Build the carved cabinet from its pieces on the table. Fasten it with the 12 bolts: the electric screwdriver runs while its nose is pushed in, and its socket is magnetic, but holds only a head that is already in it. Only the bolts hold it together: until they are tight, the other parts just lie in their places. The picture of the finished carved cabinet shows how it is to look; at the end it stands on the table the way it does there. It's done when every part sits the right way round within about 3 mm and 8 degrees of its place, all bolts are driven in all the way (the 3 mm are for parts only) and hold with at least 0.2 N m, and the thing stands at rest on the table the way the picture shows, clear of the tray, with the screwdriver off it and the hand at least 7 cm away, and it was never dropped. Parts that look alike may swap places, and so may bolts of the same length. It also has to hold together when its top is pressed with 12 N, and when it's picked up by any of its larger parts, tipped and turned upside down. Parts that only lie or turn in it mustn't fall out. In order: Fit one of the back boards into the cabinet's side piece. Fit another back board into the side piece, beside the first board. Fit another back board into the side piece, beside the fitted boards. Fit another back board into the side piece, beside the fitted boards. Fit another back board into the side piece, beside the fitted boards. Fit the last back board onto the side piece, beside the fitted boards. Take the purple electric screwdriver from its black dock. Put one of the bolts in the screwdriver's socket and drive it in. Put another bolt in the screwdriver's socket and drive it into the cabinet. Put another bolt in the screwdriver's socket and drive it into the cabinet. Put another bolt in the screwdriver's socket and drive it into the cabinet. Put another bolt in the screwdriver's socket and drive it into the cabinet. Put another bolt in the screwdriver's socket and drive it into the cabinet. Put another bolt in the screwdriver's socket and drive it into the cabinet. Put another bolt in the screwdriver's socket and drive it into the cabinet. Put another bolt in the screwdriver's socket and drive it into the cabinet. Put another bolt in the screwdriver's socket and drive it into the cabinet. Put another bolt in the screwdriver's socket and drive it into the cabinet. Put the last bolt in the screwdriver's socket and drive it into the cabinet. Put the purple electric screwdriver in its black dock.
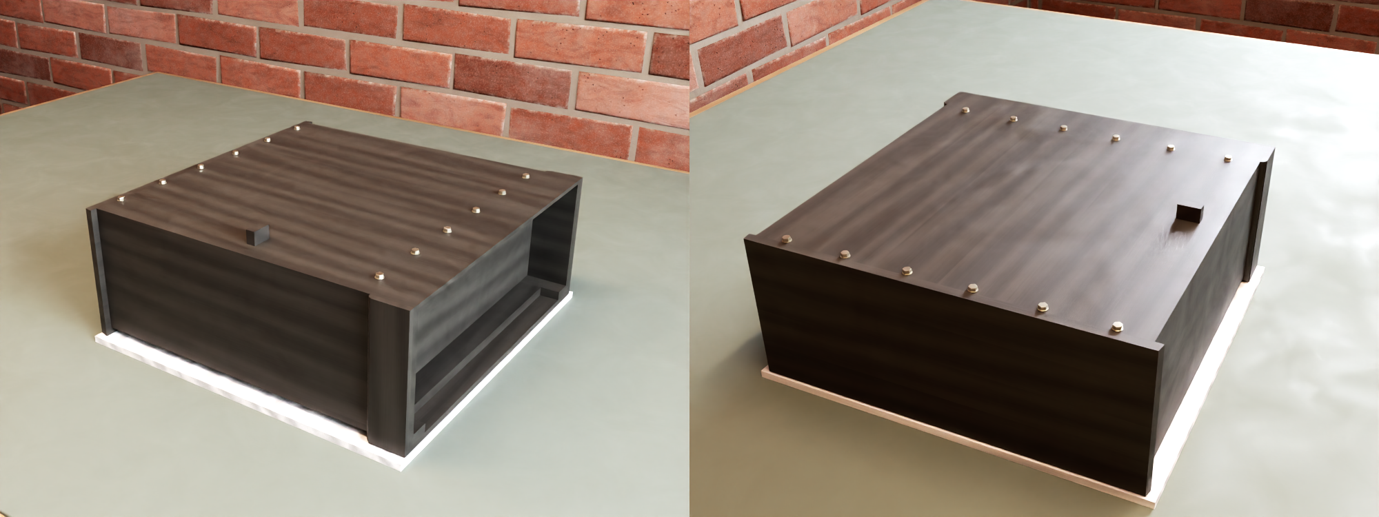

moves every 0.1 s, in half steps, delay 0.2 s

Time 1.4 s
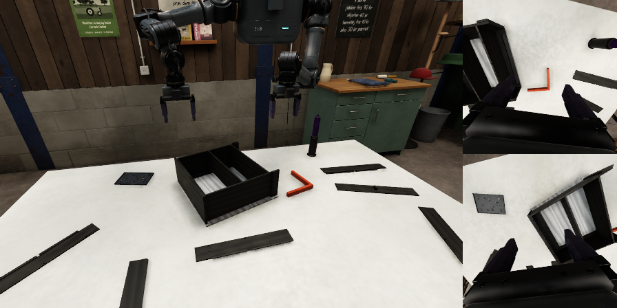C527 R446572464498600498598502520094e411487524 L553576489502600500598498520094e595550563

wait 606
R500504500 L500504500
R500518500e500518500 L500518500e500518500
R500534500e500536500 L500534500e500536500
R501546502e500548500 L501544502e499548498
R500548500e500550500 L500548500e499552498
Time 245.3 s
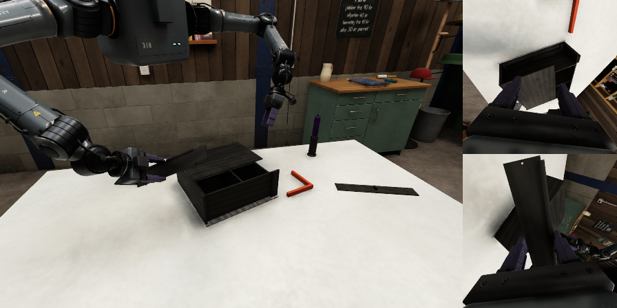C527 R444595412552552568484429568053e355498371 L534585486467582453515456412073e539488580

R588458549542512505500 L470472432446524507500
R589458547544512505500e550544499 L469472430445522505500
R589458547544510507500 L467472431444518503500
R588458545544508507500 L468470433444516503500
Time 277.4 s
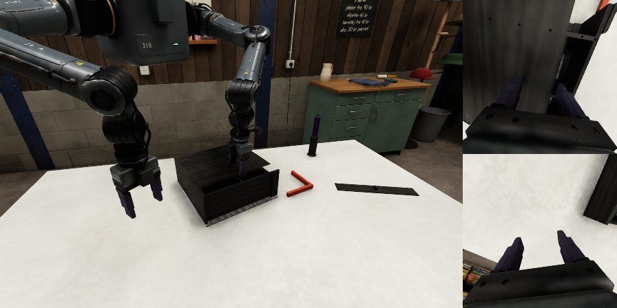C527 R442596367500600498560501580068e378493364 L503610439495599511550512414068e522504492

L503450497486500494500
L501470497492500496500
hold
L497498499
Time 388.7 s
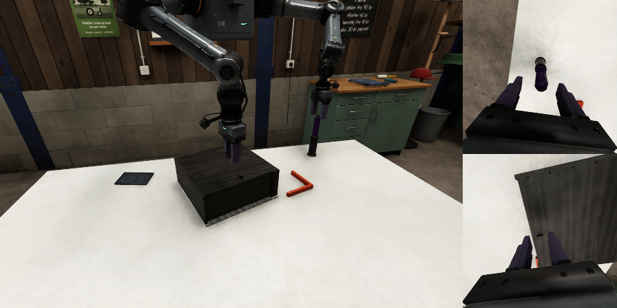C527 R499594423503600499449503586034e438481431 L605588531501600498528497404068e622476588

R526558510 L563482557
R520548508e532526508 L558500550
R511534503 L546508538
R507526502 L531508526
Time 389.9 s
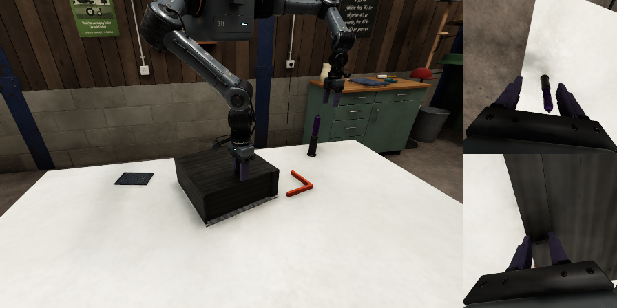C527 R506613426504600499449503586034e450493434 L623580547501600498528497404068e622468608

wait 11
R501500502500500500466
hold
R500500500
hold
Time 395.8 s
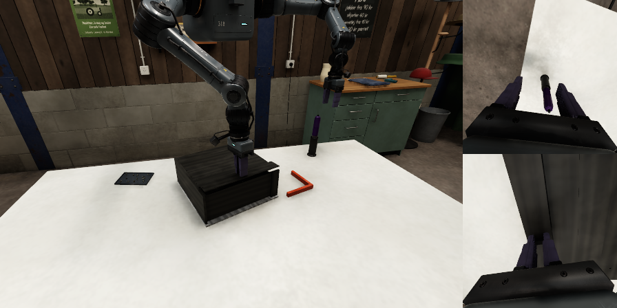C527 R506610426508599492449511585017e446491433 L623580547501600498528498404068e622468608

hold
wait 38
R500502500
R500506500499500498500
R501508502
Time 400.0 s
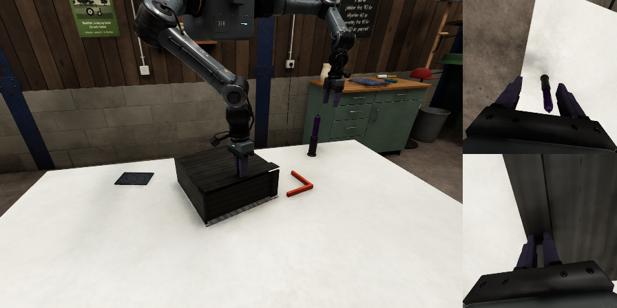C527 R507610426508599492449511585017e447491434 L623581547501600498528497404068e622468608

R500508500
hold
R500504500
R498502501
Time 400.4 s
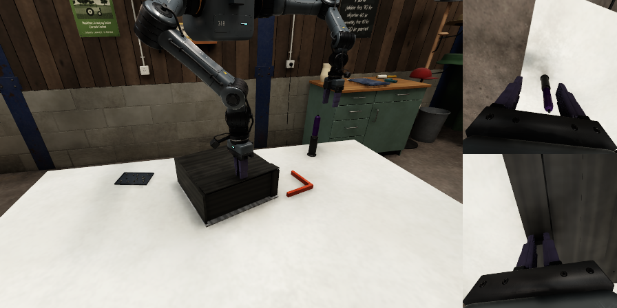C527 R507612426509599492449511585017e447492434 L623581547501600498528498404068e622468608

R496500501
R496500501
R496500501
R496500501
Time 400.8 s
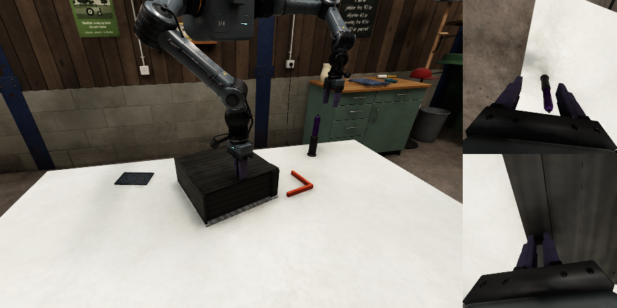C527 R506612426509599492449511585017e447492434 L623580547501600498528498404068e622468608

R496500501
R496502501503500501500
R496502501506500504500
R498504501508500506500
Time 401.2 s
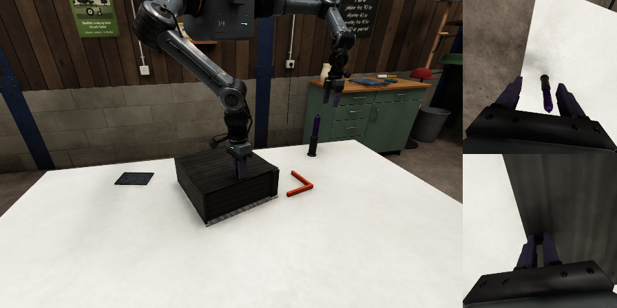C527 R506612426509599492449512585017e446492434 L623580547501600498528497404068e622468608

R498504501508500506500
R500504500508500504500
hold
R500502500501500502500
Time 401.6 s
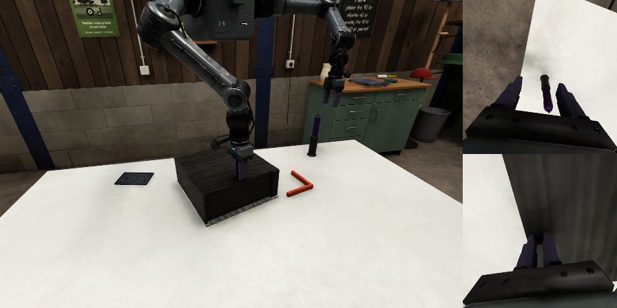C527 R506613426505600498449505586017e449493434 L623580547501600498528497404068e622468608

hold
hold
R500502500500500500500
hold
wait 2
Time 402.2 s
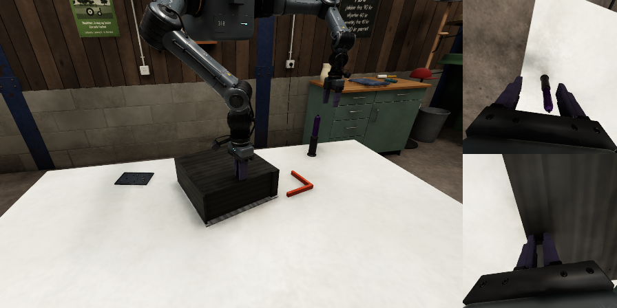C527 R506613426504600499449503586017e450493434 L623580547501600498528497404068e622468608

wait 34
R500502500500500500514
R500500500500500500513
hold
hold
hold
hold
hold
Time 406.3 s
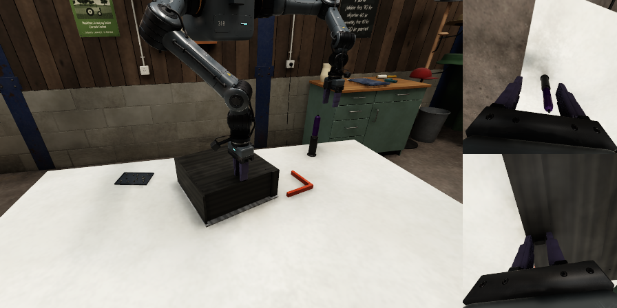C527 R506613426504600499449503586031e450493434 L623581547501600498528497404068e622468608

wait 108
R500498500500500500538 L497500499500500500488
R497482499 L487494487
R491464497 L473488475
R470452486 L458480461
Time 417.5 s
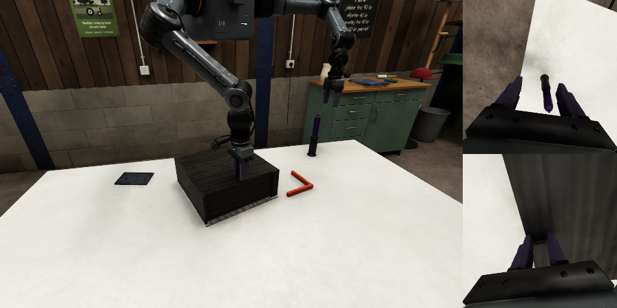C527 R506613426504600499449503586030e450493434 L623580547501600498529498404068e622468608

R450450483501500502500 L444476451
R441454479 L435486441
R443464481 L433504442
R453474486 L451542459
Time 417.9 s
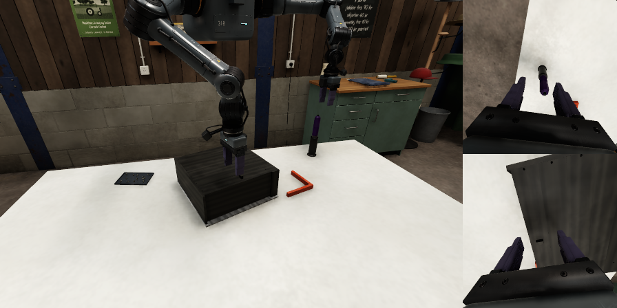C527 R499603424504600499449503586068e441487432 L614576539501600497528497404056e623468601

R467482490501500502500 L479580480
R484490495 L494596496e490548463
R496498499 L498594501
L500574500
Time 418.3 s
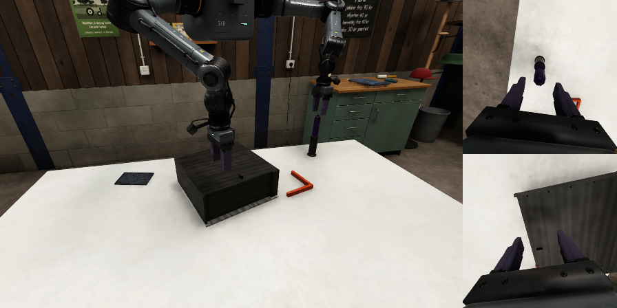C527 R489597420503600499449502586068e431482433 L604585529501600498528498404056e622474588

L501554502
L503536501
L501524502
L500516500
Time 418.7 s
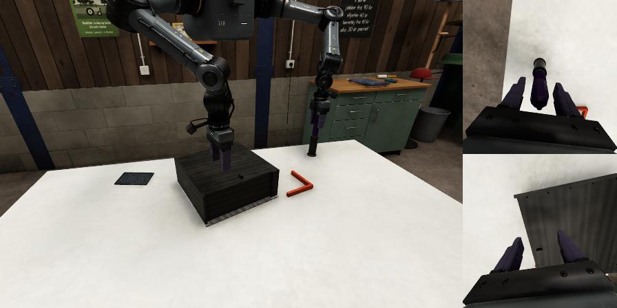C527 R489597420503600499449502586068e431482433 L604603529501600498528498404056e620483583

L500512500
L502510499
L502508499
L500508500
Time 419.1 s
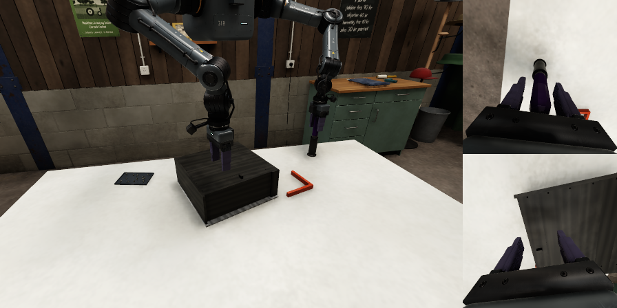C527 R489597420503600499449502586068e431482433 L604607530501600498528498404056e619486582

L498506501
hold
hold
hold
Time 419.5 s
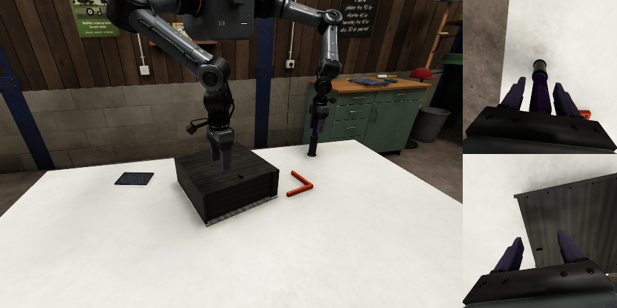C527 R489597420503600499449502586068e431482433 L604608530501600498528498404056e618487582

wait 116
R504500501500500500466 L500496500500500500512
R521506508e522500495 L501478502
R533512512 L503464501e509476508
R526508508 L504474501
hold
hold
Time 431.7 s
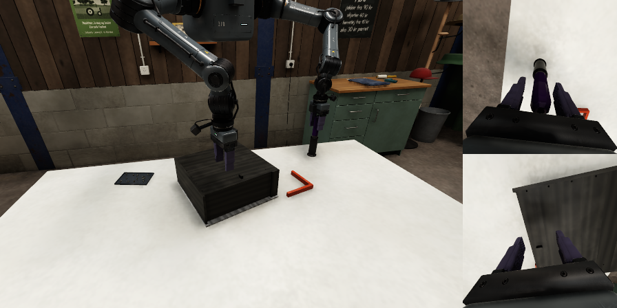C527 R493598422503600499449502586056e435482432 L604604530501600498528497404056e620484583

hold
hold
hold
hold
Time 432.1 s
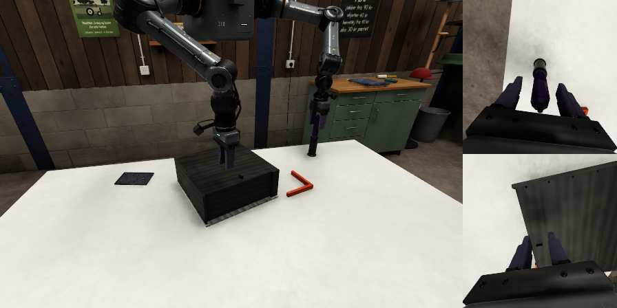C527 R493598422503600499449502586034e436482432 L604603530501600498528497404068e620483583

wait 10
R504502501 L500486500
R514510504 L500450500
R526520510499500498500 L506420504
R543530516 L516408512
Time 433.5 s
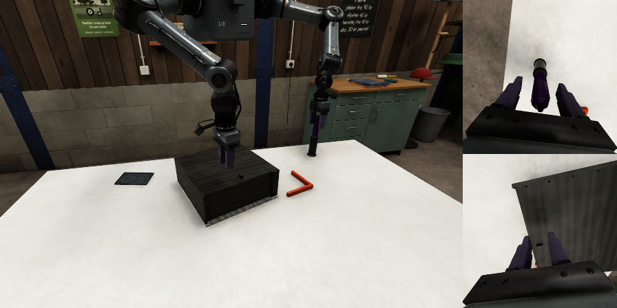C527 R494598422503600499449502586034e436483432 L604602530501600498528497404068e620483583

R545536517 L530418526e511448547
R540534514497500499500e544524505 L552442544
R524530509 L563468557
R512524505 L560492554
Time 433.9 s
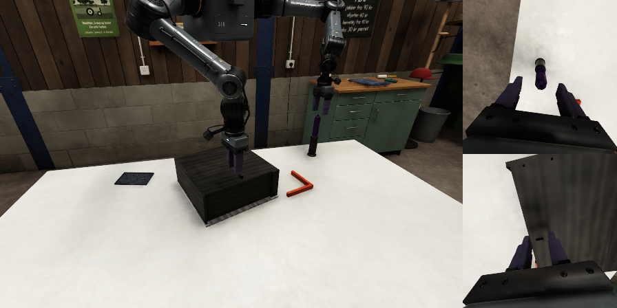C527 R502605425504600499449503586034e444488432 L607583532501600497528497404068e622472592

R505520503 L549508547
R503514501 L538508534
R502510499 L526504521
R499508498 L509502510
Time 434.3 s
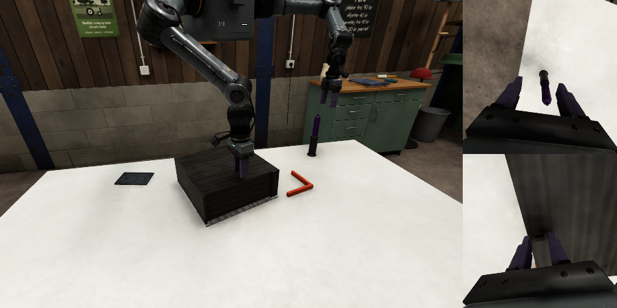C527 R506610426504600498449504586034e449491434 L619580543501600497528497404068e622468605

R500508500
R500506500
R500504500
hold
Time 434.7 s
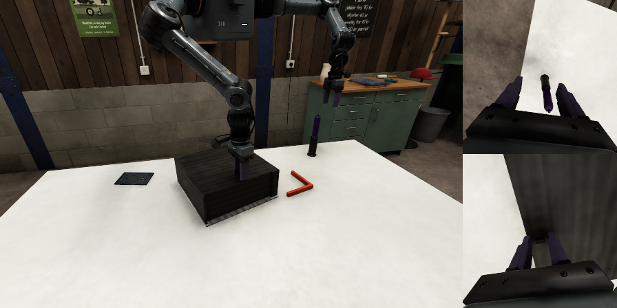C527 R506612426504600498449504586034e450492434 L623581547501600498528497404068e622469608

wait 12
R500500500500500500466
R500502500
hold
hold
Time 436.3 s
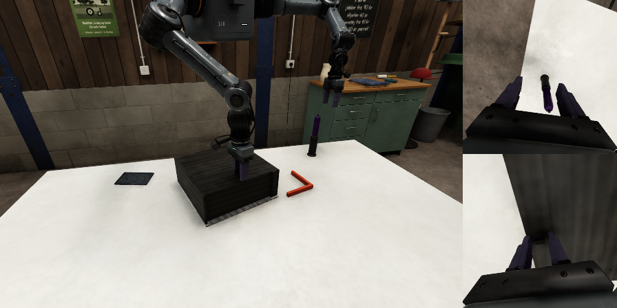C527 R506613426504600498449504586034e450493434 L623581547501600498528497404068e622469608

hold
hold
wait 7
R500492500
R500482500
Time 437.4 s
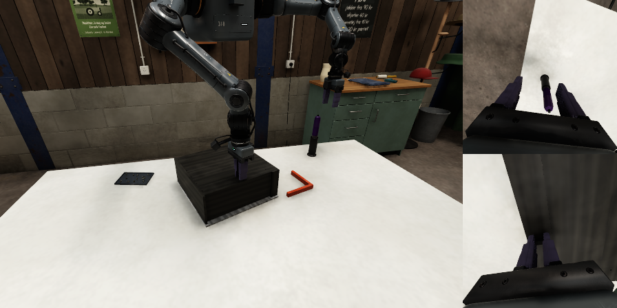C527 R506613426504600498449504586017e450493434 L623581547501600498528497404068e622469608

R500474500
R500470500
R500478500
hold
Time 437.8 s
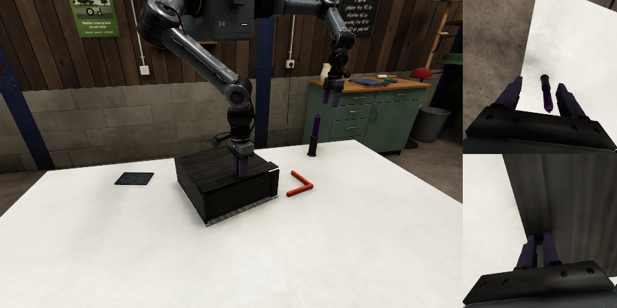C527 R506611426504600498449504586017e449491433 L623581547501600498528497404068e622469608

hold
hold
hold
hold
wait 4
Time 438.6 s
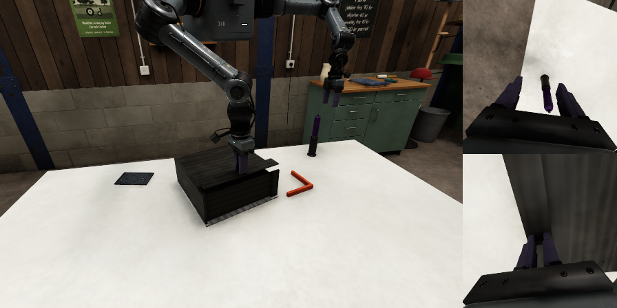C527 R506607426504600498449504586017e448490433 L623581547501600498528497404068e622469608

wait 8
R500496500497500499500
R502486499492500496500
R504486499492500494500
R504504499492500496500
R502518499495500497500
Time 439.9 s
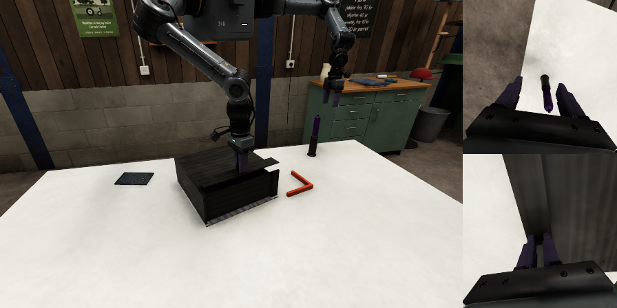C527 R506605426506600494449508586017e446489433 L623581547501600498528497404068e622469608

R500518500
R499514498
R500510500
R501508502
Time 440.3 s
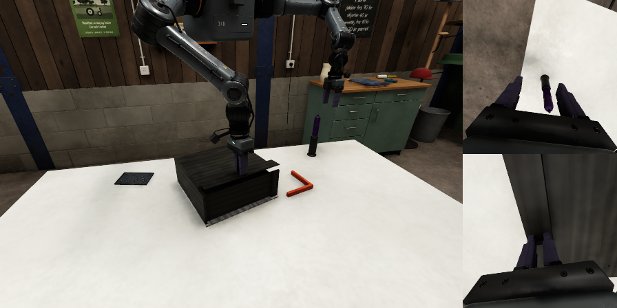C527 R506608426508599492450511586017e446490433 L623581547501600498528498404068e622469608

R500506500
R500506500
hold
R500500500
